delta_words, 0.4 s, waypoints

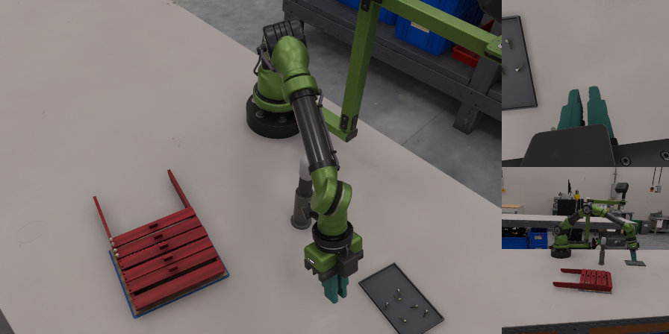R 154 825 457, 12 96 -24, -84 -3 -55, 11. Camera 910, 0 73 68, 100 0 0

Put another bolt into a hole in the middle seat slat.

R right 146 down 28 near 27 tipnear 2 ccw 2 tipright 4
